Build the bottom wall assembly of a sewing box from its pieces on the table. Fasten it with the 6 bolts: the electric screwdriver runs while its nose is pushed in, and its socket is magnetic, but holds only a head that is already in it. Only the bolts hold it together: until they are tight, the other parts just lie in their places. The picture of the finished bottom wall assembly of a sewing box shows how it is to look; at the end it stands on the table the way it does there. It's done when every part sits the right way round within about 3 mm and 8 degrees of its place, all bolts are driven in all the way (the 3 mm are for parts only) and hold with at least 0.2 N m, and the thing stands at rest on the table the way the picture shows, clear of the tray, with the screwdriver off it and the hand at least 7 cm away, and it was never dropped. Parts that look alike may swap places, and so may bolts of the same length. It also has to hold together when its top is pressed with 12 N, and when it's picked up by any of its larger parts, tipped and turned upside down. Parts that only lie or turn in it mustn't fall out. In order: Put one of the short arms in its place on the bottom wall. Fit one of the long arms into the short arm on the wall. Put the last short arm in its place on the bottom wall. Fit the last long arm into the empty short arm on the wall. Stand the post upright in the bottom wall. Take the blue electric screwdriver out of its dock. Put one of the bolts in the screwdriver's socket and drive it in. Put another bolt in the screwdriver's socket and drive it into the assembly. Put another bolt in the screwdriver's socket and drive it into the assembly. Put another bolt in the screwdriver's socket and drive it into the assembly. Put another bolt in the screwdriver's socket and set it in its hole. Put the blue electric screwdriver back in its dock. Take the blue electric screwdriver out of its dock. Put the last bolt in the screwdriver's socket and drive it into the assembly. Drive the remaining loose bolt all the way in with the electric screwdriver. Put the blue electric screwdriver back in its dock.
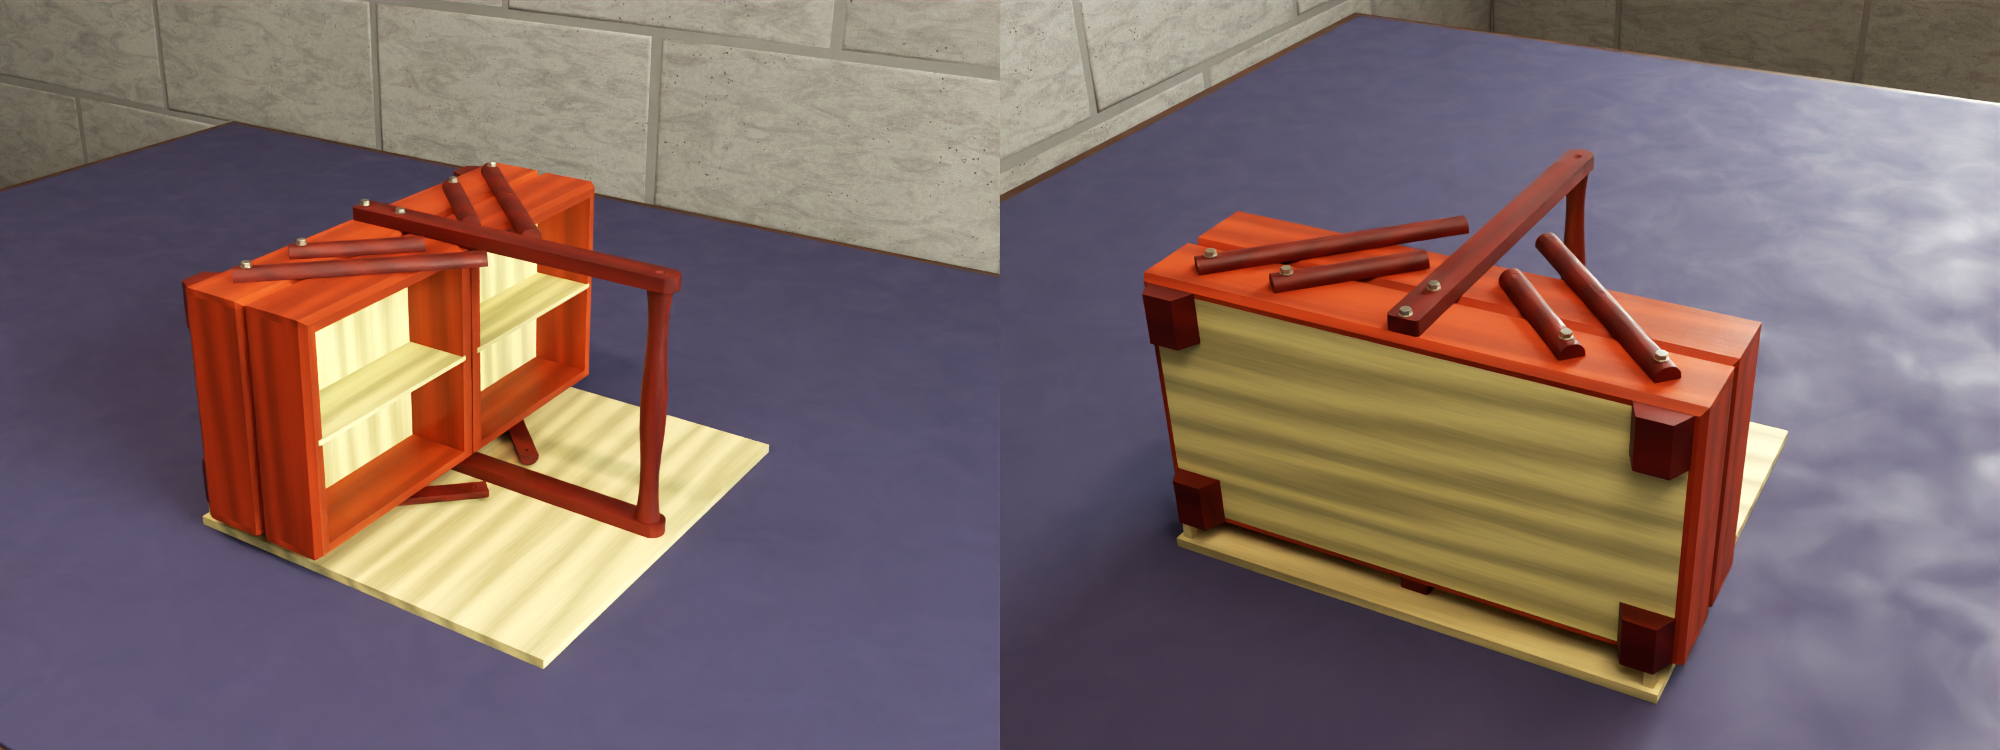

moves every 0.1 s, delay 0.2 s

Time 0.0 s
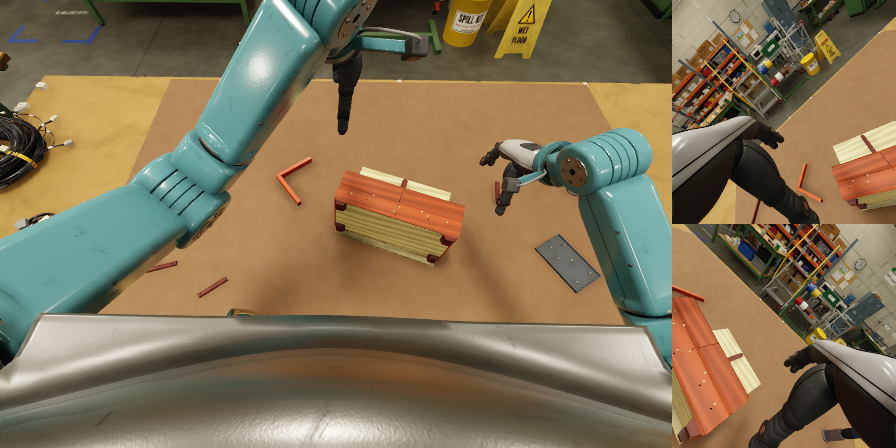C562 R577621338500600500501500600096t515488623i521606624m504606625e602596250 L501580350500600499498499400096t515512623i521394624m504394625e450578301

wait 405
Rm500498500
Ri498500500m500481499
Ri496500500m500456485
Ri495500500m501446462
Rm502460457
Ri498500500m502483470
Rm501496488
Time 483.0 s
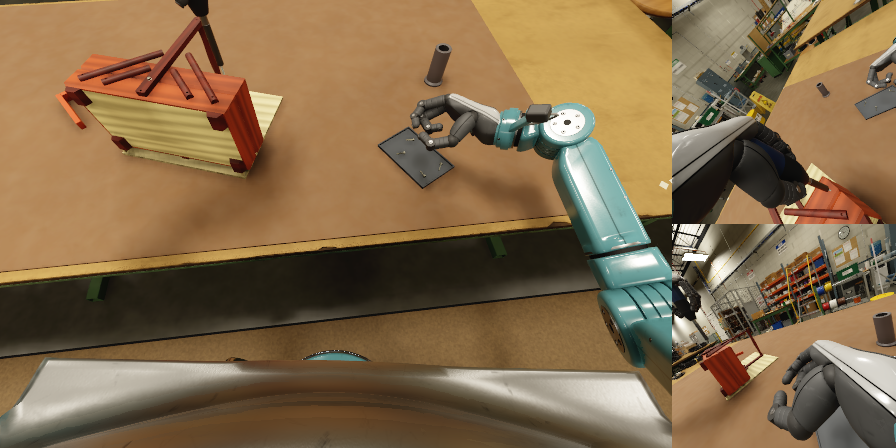C562 R534599349412542476473498596005t518533606i518562608m507544574e595592267 L452547363498600505449503414025t516482624i524442625m506443625e403545301

R521496491504494483500 L461499501499501500500
R520496491505494483500 L465500501500501500500
R519497491506494483500 L470501500
R519497490507494483500 L476501499
R519497490507494484500 L482502500500501500500
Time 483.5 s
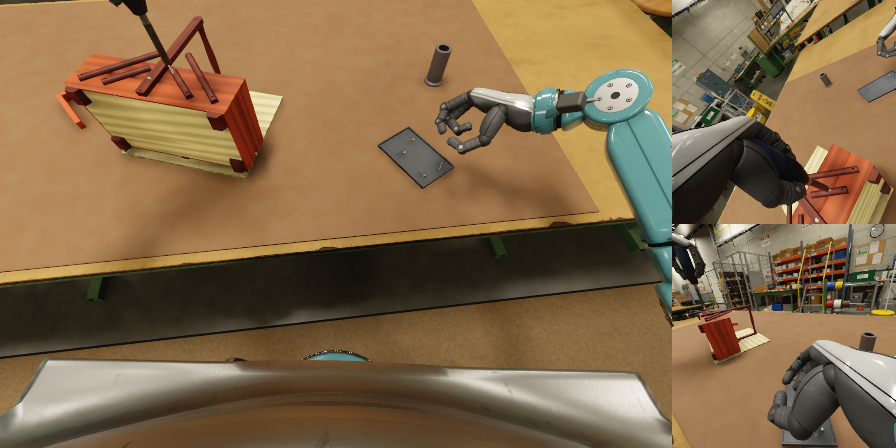C562 R546598344433570474463499593005t518533606i518562608m507544574e606583267 L431547364498600505448503415025t516482624i524442625m506443625e393545294

R519497490508494484500 L486503500
R519497490508494484500 L487504500
R519497490508494484500 L487504500
R519497490508494484500 L487503500
R518498490508494484500 L488503500500501500500
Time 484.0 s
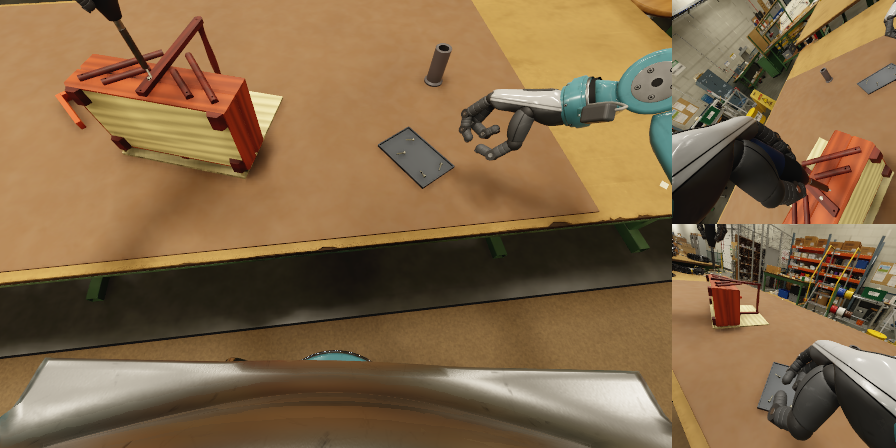C562 R557597340459589480453498588005t518533606i518562608m507544574e614576265 L423549364498600505447503415025t516482624i524442625m506443625e388546291

R517498490507494485500 L489503500
R515498492506495488500 L490503500
R511499494505497491500 L492502500i499506498
R507499496503498495500
R503499498501499498500 L499499500
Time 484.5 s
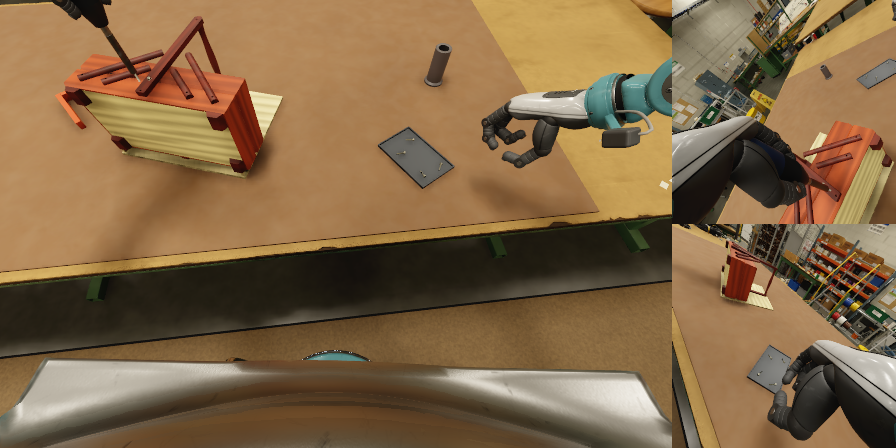C562 R568596335486599491445500583005t518533606i518562608m507544574e621569260 L416552364498600505446503416025t516482624i524442625m506443625e386547288

hold
hold
L500499499
hold
Lt501485497
hold
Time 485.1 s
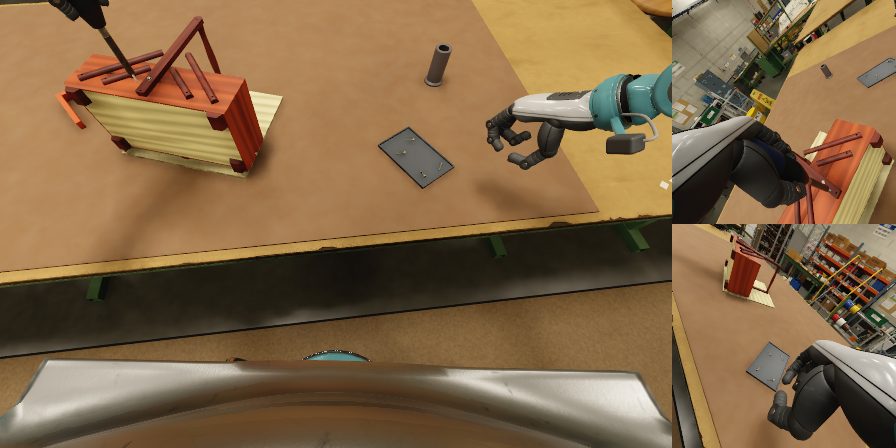C562 R568596335488599492444500583005t518533606i518562608m507544574e622569259 L416552364498600505446503416025t516482624i524442625m506443625e386547288

hold
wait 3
Lt500485498
hold
hold
hold
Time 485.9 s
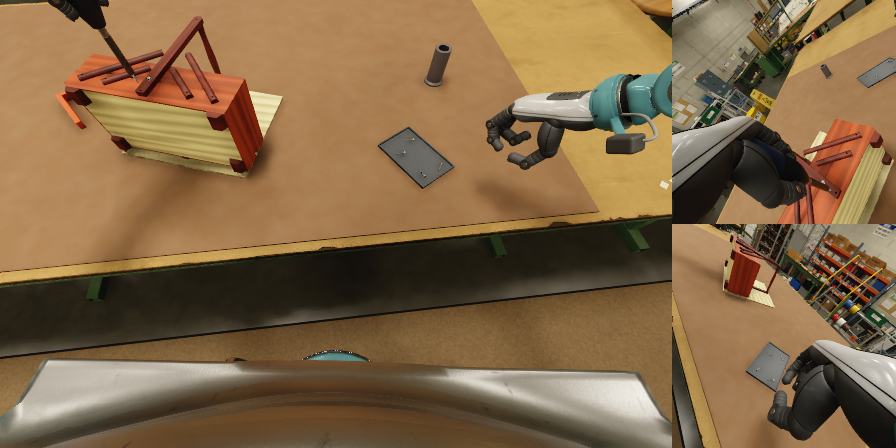C562 R568596335488599492444500583005t518533606i518562608m507544574e622569259 L416552364498600505446503416025t517482624i524442625m506443625e386547288

hold
hold
hold
hold
hold
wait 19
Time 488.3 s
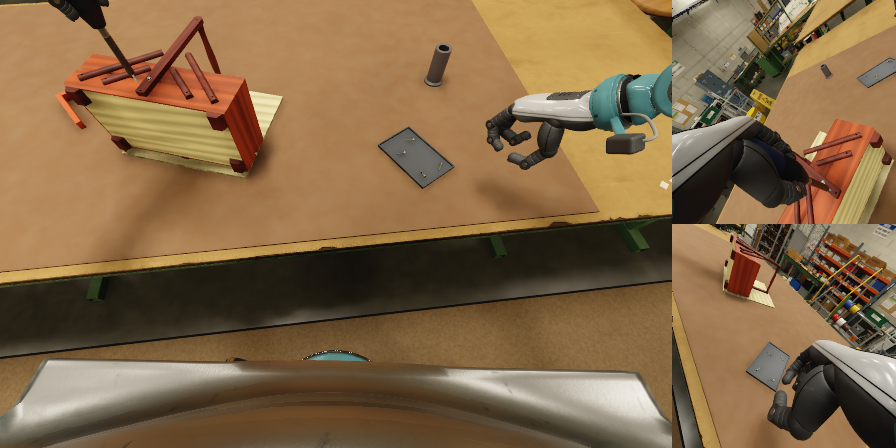C562 R568596335488599492444500583005t518533606i518562608m507544574e622569259 L416552364498600505446503416025t516482624i524442625m506443625e386547288

L500500499499500500500
L500502498498500500500
L500504497
L500505497
L500503498
hold
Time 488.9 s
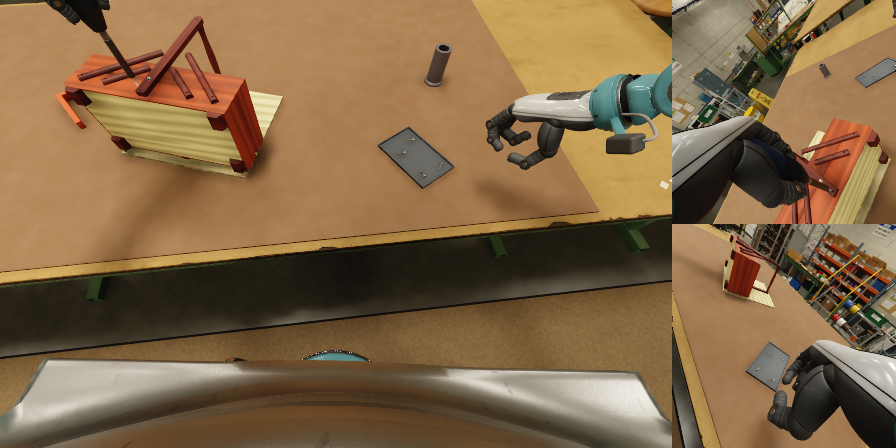C562 R568596335488599492444500583005t518533606i518562608m507544574e622569259 L416553363498600504446502416025t516482624i524442625m506443625e385548288

L500500500
L500501500
L500501500
hold
L500501500
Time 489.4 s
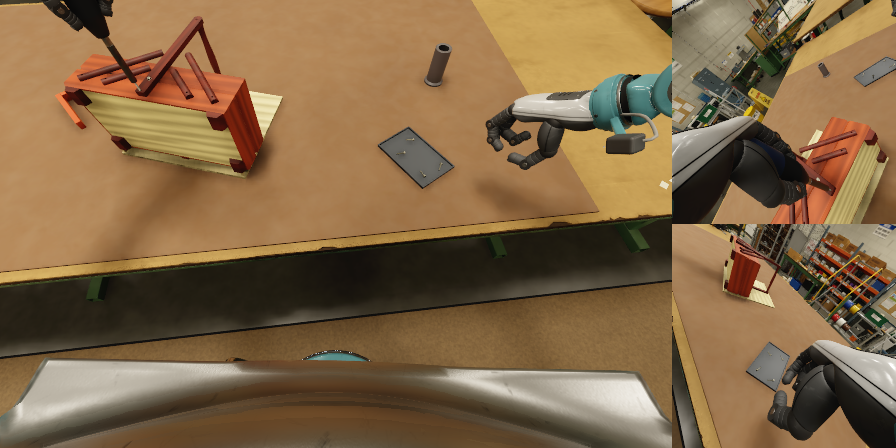C562 R568596335488599492444500583005t518533606i518562608m507544574e622569259 L416554363498600504446502416025t516482624i524442625m506443625e385549287

L500502500
L500502500
L500502500
L500502499
L500503499
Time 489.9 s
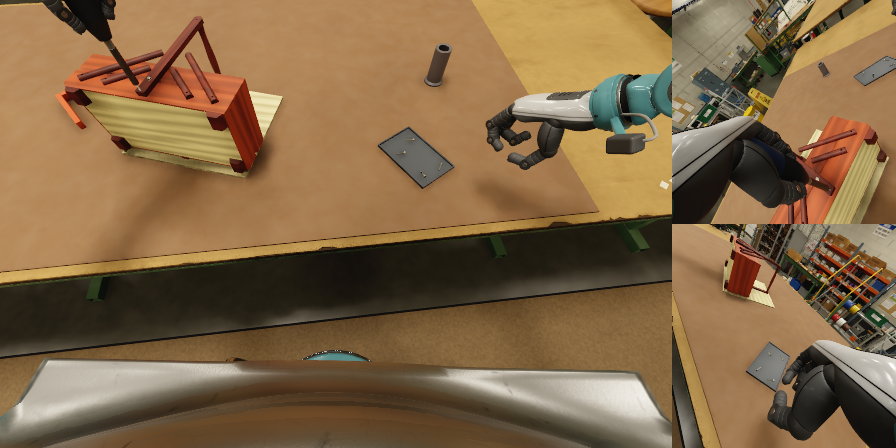C562 R568596335488599492444500583005t518533606i518562608m507544574e622569259 L416556363498600504446502416025t517482624i524442625m506443625e385549287

L501503500
L501503500
L500499500
hold
L500499500
